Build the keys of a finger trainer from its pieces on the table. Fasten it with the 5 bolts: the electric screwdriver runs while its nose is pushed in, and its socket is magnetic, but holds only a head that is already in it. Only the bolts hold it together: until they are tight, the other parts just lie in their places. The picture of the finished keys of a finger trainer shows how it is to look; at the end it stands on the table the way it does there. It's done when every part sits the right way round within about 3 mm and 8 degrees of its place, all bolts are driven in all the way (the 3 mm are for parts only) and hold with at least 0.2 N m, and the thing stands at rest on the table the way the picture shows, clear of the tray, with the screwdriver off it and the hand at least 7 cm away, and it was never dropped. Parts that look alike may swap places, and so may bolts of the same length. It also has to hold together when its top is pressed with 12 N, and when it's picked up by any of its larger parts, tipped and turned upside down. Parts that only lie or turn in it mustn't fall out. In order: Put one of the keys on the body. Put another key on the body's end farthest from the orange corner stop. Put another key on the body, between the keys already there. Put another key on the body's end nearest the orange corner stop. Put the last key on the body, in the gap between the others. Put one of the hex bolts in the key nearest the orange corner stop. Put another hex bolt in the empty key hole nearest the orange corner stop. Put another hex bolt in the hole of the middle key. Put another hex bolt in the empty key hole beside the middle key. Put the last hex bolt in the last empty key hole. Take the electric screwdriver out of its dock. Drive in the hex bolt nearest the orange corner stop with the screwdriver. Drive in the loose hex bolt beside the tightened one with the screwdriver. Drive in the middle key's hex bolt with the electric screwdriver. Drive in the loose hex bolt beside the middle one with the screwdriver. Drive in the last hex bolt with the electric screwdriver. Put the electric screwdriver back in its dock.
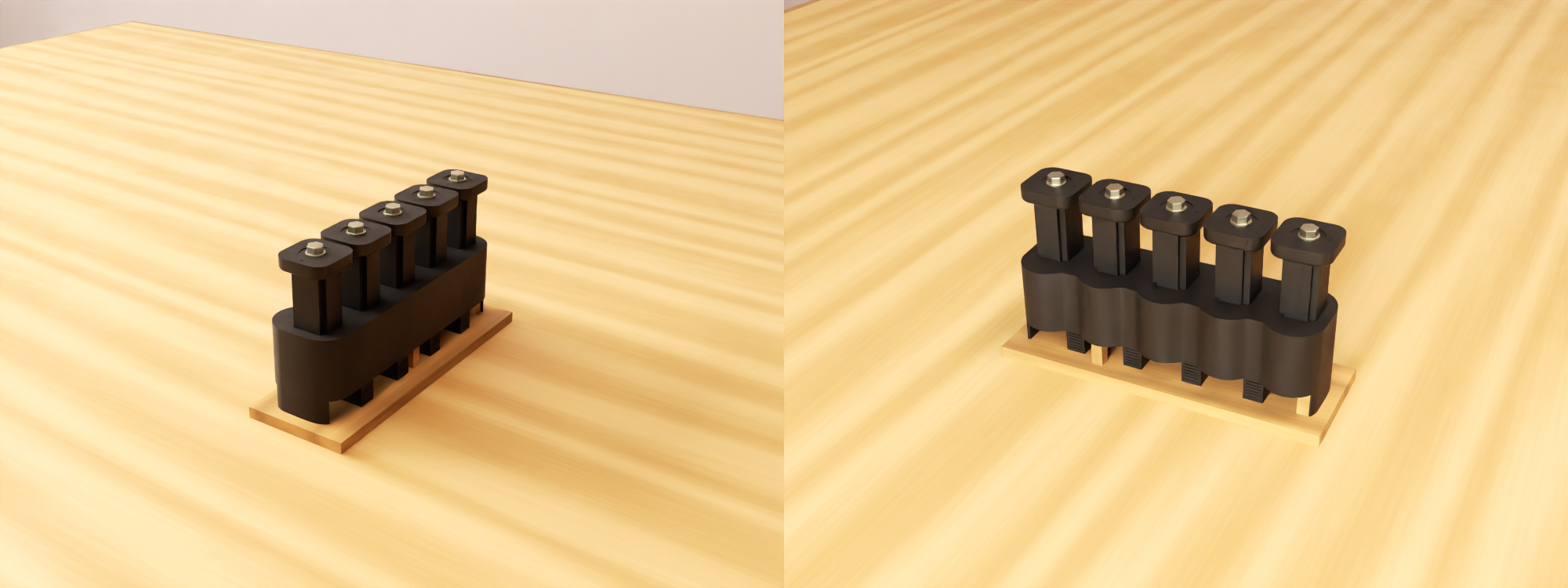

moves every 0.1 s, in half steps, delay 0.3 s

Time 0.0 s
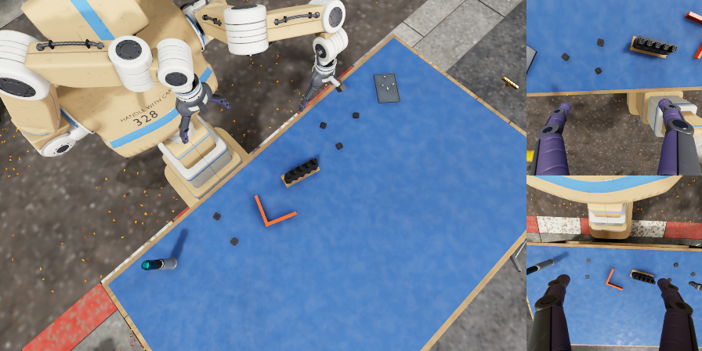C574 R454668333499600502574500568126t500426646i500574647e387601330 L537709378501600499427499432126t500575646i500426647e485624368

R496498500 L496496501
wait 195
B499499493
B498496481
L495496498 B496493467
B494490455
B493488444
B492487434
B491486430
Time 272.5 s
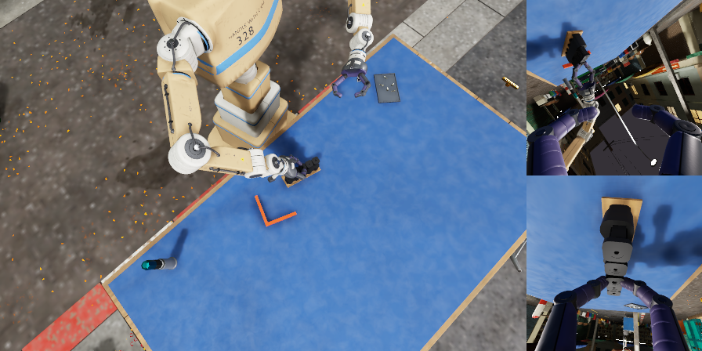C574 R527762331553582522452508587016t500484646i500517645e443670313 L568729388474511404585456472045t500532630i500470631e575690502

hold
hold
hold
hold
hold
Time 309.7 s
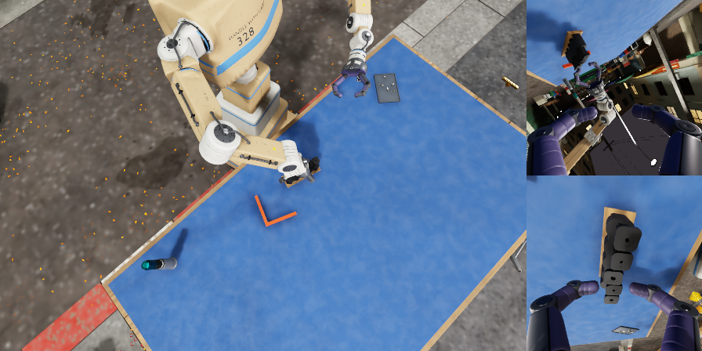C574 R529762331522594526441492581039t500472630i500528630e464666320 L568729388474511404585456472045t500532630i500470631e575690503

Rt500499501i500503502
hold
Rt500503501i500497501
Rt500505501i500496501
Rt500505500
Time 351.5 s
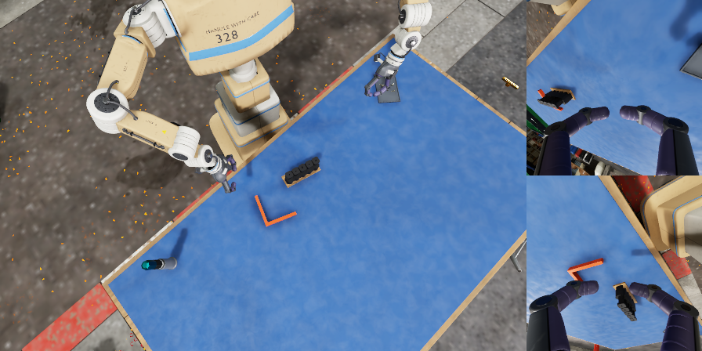C574 R464745316530595499500501600040t500471630i500528631e395656338 L600754405473588460584542534013t500515630i500486630e602664479

L573524555530446488500
L567522549529444486500
L558518544526442485500
L546512535521446483500e500502468
L534508527517452484500
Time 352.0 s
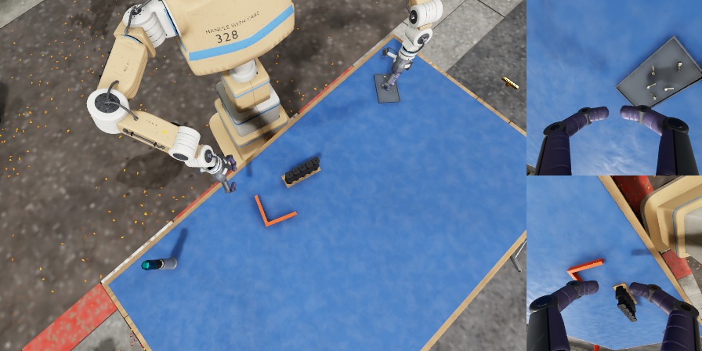C574 R464745316530595499500501600040t500471630i500528631e395656338 L621762421491597477559523577014t500516630i500485630e602666478

L525506520514462486500
L513504512509474490500
L505500507504486494500
L499498503501494497500
hold
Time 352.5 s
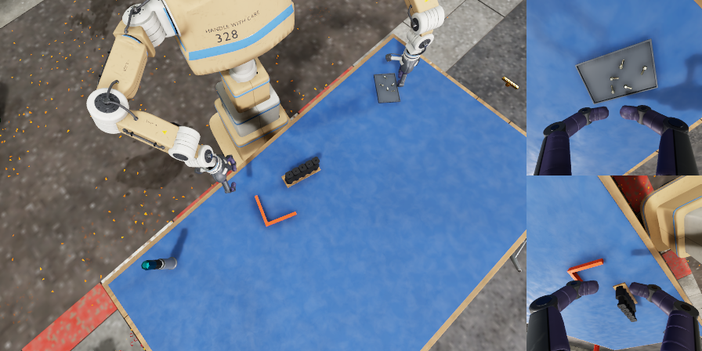C574 R464745316530595499500501600040t500471630i500528631e395656338 L633766430509600495521503598014t500516630i500485630e602667472

hold
hold
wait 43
L499496503500496500500
L499494503500490500500
L497492503499478503500
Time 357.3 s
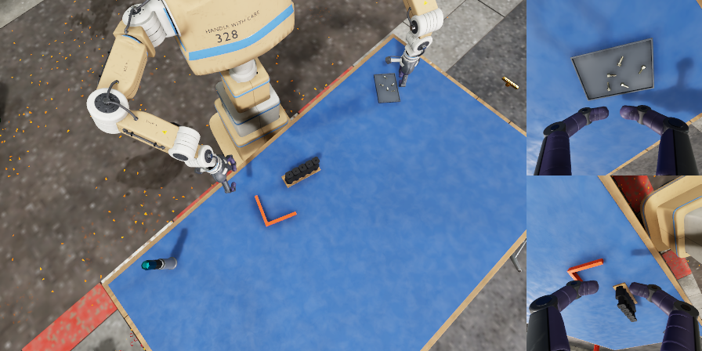C574 R464745316530595499500501600040t500471630i500528631e395656338 L635766431512599499512500599014t500516630i500485630e602667471

L496494506496466506500
L495504509497452508500
L493514509495440509500
L494524513495434509500
L495532515497434510500
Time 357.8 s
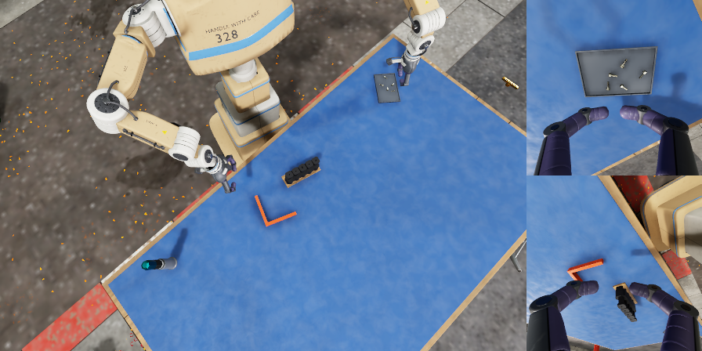C574 R464745316530595499500501600040t500471630i500528631e395656338 L635766432510600499492502600014t500516630i500485630e601668471

L494538513499436509500
L495538509498442507500
L496532506498456505500
L495530504499468503500
L495524504501480502500
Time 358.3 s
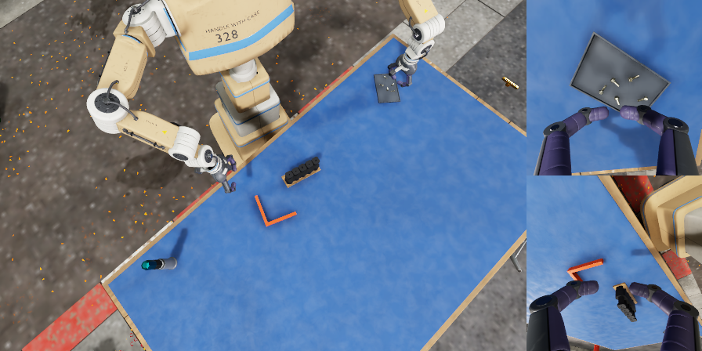C574 R464745316530595499500501600040t500471630i500528631e395656338 L634775434501600500436501577014t500516630i500485630e600675467

L496518501
L498510501
L496506501
L496502501499500498500
hold
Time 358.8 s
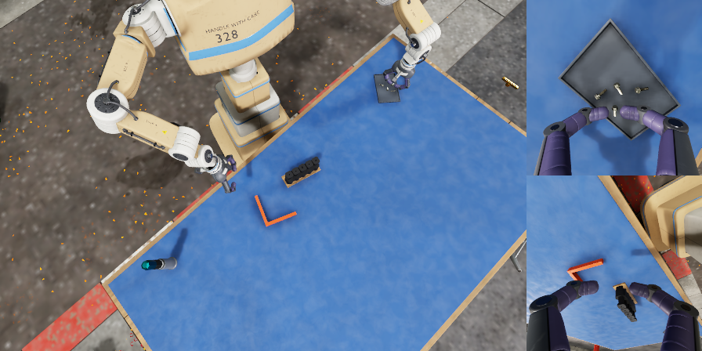C574 R464745316530595499500501600040t500471630i500528631e395656338 L633783434498600500421499562014t500516630i500485630e598682462

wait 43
Lt500498500i500501500
Lt500494500i500505500
hold
Li500505500
Lt500497500i500505500
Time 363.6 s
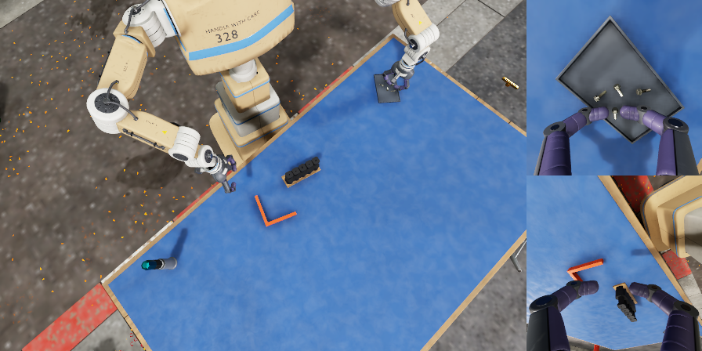C574 R464745316530595499500501600040t500471630i500528631e395656338 L633784434499600500421499562013t500515630i500485630e597683461

Lt500502500i500501500
Lt500500499i500503498
hold
Lt500497499
Li500503499
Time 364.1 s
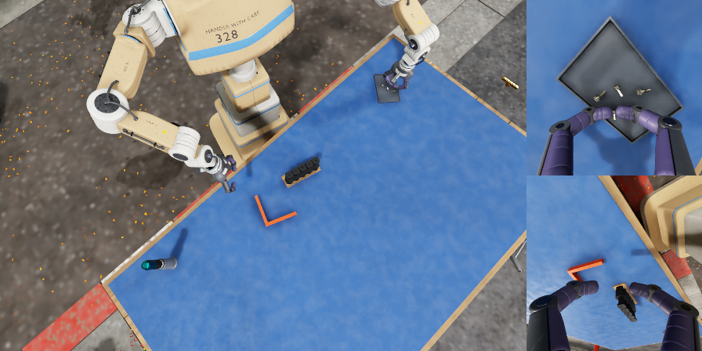C574 R464745316530595499500501600040t500471630i500528631e395656338 L633784434499600500421499562003t500510630i500490631e597683461

hold
hold
hold
hold
hold
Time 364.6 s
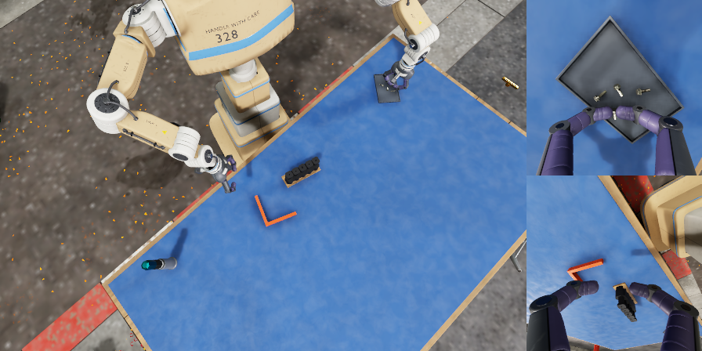C574 R464745316530595499500501600040t500471630i500528631e395656338 L633784434499600500421499562003t500510630i500490630e597683461

hold
hold
hold
hold
hold
hold
hold
hold
hold
Li500504498
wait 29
R498494501499502498500 L496494501
R501492502500504494500 L496492501
R503488503499508487500 L496488501
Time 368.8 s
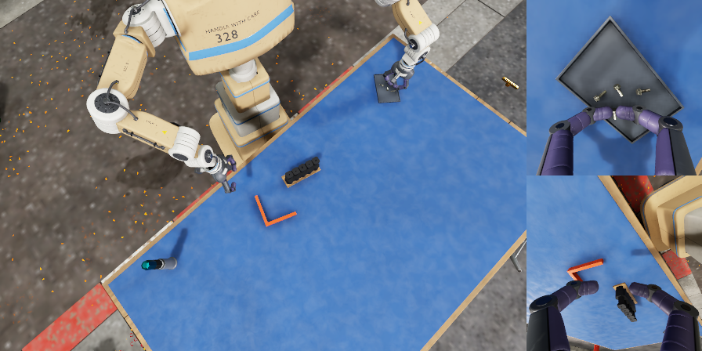C574 R464745316530595499500501600040t500471630i500528631e395656338 L633784434499600500421499562003t500510630i500490631e597683461

R508486503500512483500 L496482501
R514484503502516478500 L490472496t500498499
R523482504502518473500 L482466488500498500500
R532480505502520471500 L468460474
R538482504502520471500 L455454462501496502500e506470500
